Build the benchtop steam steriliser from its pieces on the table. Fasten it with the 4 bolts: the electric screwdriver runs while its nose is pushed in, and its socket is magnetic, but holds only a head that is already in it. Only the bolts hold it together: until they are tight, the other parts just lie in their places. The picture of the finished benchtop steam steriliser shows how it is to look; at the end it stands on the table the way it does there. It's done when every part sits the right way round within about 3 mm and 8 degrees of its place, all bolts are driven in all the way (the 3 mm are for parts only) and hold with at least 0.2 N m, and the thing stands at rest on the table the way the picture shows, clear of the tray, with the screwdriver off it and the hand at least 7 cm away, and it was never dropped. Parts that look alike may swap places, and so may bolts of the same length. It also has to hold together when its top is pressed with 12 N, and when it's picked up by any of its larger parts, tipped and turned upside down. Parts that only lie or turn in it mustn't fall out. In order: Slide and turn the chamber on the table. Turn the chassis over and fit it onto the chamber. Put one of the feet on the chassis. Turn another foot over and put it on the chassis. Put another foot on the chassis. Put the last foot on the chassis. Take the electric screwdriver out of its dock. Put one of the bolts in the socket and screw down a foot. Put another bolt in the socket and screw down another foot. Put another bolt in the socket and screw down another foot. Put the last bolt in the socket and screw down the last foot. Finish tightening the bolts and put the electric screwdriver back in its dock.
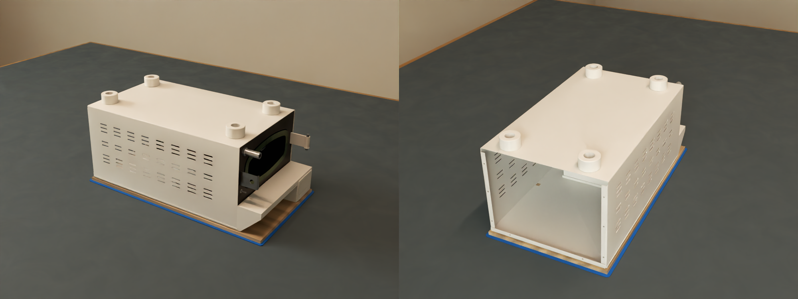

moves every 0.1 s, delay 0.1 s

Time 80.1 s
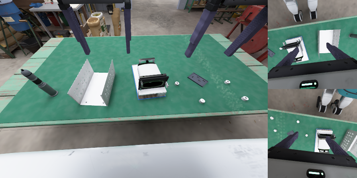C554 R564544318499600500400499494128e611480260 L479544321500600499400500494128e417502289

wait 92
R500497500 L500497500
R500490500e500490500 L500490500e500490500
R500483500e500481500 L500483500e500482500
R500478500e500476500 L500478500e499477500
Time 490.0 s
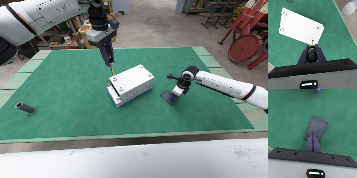C554 R572646331500600500565500576002e619561275 L469579351501600500454500411030e419523296

hold
hold
L500499500
hold
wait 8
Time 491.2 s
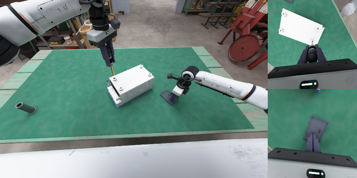C554 R572646331500600499565500576002e619561275 L470580351501600499454499411030e419524296

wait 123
R499495500 L503500498500501499500
R497485499501499501500 L509501494500504497500
R491480497503498505500 L516501490500507494500
R480483494505496510500 L523501485500510492500
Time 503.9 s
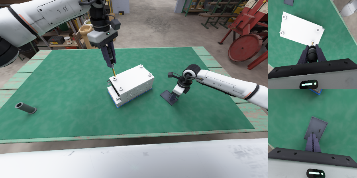C554 R570640330497600502564501577002e622559274 L474580348506600499449502414030e418525296

R473487491507495513500 L527503482499511490500
R470487490509494514500 L528504481499512488500
R470485489509494515500 L528506480500513488500
R470485488509493516500 L528506479500513489500
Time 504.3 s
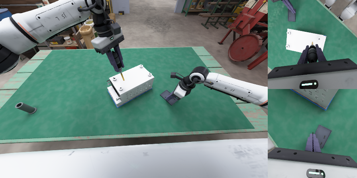C554 R556633325473595514555503583002e628557266 L487583339524597495433513427030e415530295

R471485488509493516500 L529507480499513489500
R471485488508494515500 L530508481499513488500
R471485488508494515500 L529509481499513488500
R471485489509494515500 L528511481500513489500
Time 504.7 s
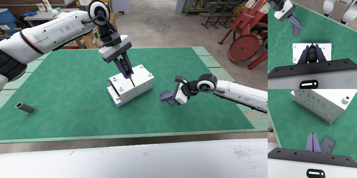C554 R544628320453586522547504588002e632555258 L498586331537592489424523439030e414538295

R471485489509494515500 L528512480500512489500
R473486489508494514500 L526511481499511489500
R477488491507495512500 L521509484499510491500
R483490493505496509500 L515507489500507494500
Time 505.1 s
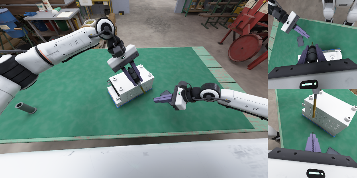C554 R533621316435571527539501592002e634554253 L510592324548585481419535453030e416546295

R490493495503497506500 L510504493500504496500
R496497498 L504501497500502498500
hold
hold
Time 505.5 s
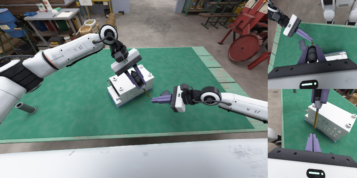C554 R530620315431567527537501593002e634554253 L512593322551584479419538456030e417548295

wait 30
L501500499
L504501497
L506503495
L507503494
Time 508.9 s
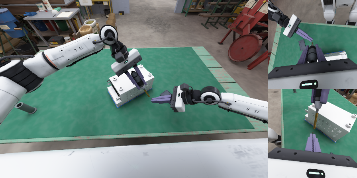C554 R530620315431567527537501593002e634554253 L513593321551584479419538456030e417548295

L506502495
L503501497
hold
hold
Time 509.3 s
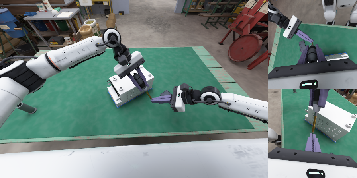C554 R530620315431567527537501593002e634554253 L515594319551584479419538456030e418549295

hold
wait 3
L500501500
L501503499
L502504499
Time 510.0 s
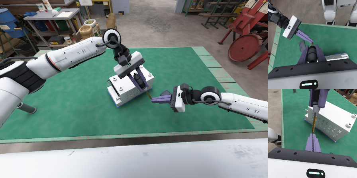C554 R530620315431567527537501593002e634554253 L515595319551584479419538456030e418549295

L503505499
R499499500 L504505499
L505506498
L504506497
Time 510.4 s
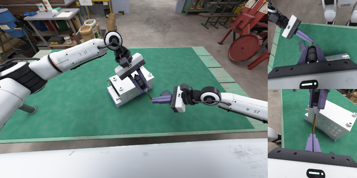C554 R531621315432568527537501593002e634554253 L516597319551584479419538456030e419550295

L504505497
hold
hold
hold
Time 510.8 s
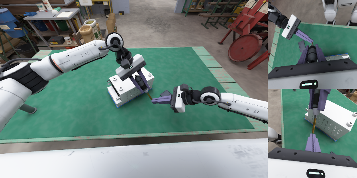C554 R531621314432568527537501593001e634554253 L517597319551584479419538456030e419550295

hold
hold
hold
hold
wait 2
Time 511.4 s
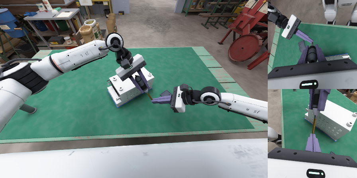C554 R531621314432568527537501593000e634554253 L517597319551584479419538456030e419550295

hold
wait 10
R497496501501500501520
L501501499
L500500499
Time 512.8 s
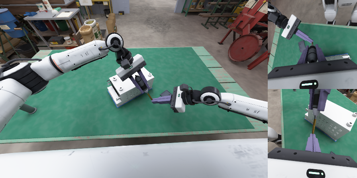C554 R531621314432568527537501593000e634554253 L517597319551584479419538456030e419550295

L500499499
L500499499
L499498500
hold
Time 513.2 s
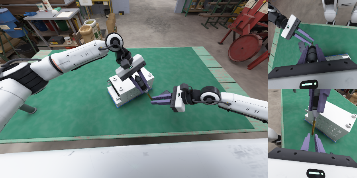C554 R530620315431567527537500593021e634554253 L517597318551584479419538456030e419550295

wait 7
L500499500
hold
hold
hold
hold
hold
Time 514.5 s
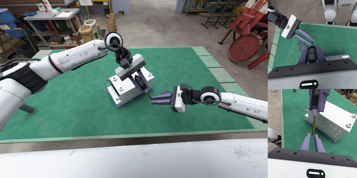C554 R530620315431567527537500593021e634554253 L517597319551584479419538456030e419550295

hold
hold
hold
hold
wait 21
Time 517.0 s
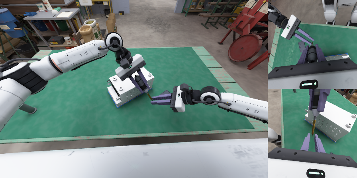C554 R530620315431567527537500593021e634554253 L517597319551584479419538456030e419550295

hold
hold
hold
hold
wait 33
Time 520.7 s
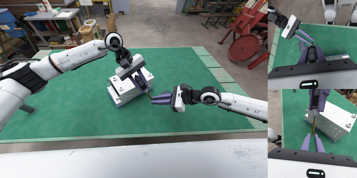C554 R530620315431567527537500593021e634554253 L517597319551584479419538456030e419550295

hold
hold
hold
hold
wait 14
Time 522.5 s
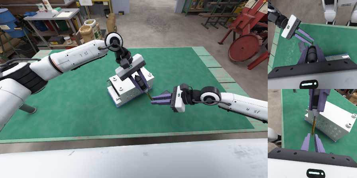C554 R530620315431567527537500593021e634554253 L517597319551584479419538456030e419550295

hold
hold
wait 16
R504496498 L497495500
R511489495 L491488501
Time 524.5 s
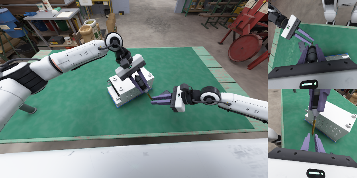C554 R530620315431567527537501593021e635553252 L516597318551584479419538456030e418550295

R509484500499500497500 L483488496
R498482510497500493500 L474495485
R486484521494501488500 L467502477
R478487529493501484500e470519556 L461505472
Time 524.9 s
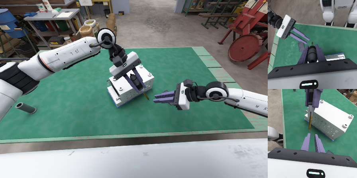C554 R531613317436573525537501593021e632554258 L508594314551584480419539456030e407550290

R474487533493501483524 L459505471
R472487532493502483500 L458505471
R472488531493502483500 L460506472
R473487532493501483500 L463506474
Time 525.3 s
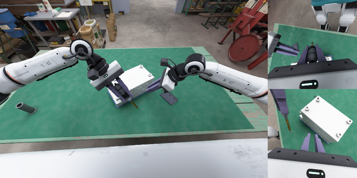C554 R520607331457589517539502592021e611557286 L490596302551584480419539456030e389551276

R474487532493501482500 L470505479
R474487531494501483500 L478503484
R475487530494501484500 L487502490
R477488529494501485500
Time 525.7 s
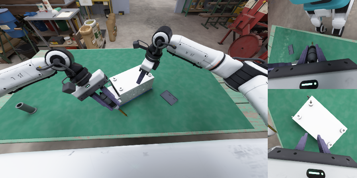C554 R508601345482598507540501592045e580548304 L478598293551584480419539456030e381550267

R480489525495501487500 L499499500
R485491518497500490500
R491495511499500494500 L500499500
hold
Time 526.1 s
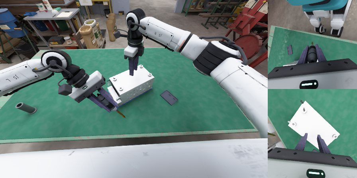C554 R500596354500600499541501591045e557539307 L477599293551584479419538456030e381550267

R500501502
hold
hold
hold
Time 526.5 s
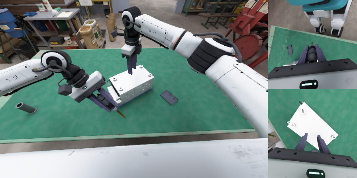C554 R499596355500600499541500591045e556539307 L477599293551584479419538456030e381550266

hold
B500500503
R494500500500499500500 L497499499500499500500 B500500515
R483500499500496500500 L490499497500497500500 B500500533
R471499497500494499500 L483500494500494500500 B500500548
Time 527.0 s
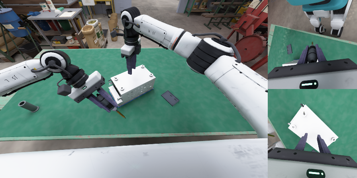C554 R496597355500600499539501592045e553538307 L475599292551584480420538454030e379550264

R469499497501494499500 L482500493500494499500 B500500554
R479499498501496500500 L488499495500496499500 B500500551
R496500500 L498499499 B500500539
R513500502500502501500 L508499503500503501500 B500500521
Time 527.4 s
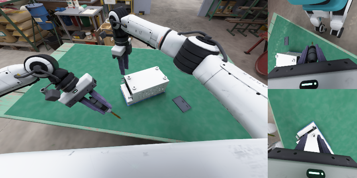C554 R488596354501600500533500594045e544537305 L471599290553583484423539449030e375548258

R527500503500506501500 L516499506499506501500
R531500503500507500500 L518500506499506501500
R523500501500504500500 L513500504500504500500
R510500499500502500500 L505499502501502499500
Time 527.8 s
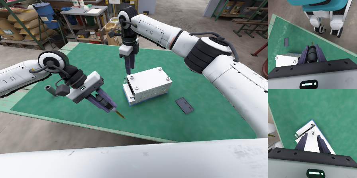C554 R498596355501600500541500591045e555538307 L477599292550584479419538455030e380551266

hold
R501500500
hold
hold
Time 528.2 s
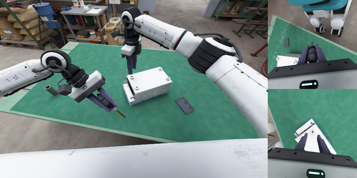C554 R499597355501600500541500591045e557538307 L477599293551583479419539456030e381551266

hold
hold
hold
hold
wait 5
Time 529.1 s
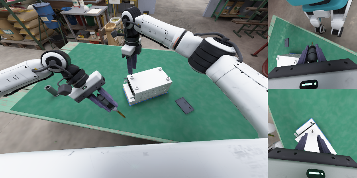C554 R499596355501600500541500591045e557538307 L477599293551583479419539456030e381551266

hold
R500506500
R498513500
R498516499
R498514498
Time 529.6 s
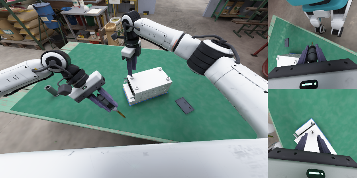C554 R499601355501600500541500591045e556541307 L477599293551583479419539456030e381551266

R499509499
hold
hold
hold
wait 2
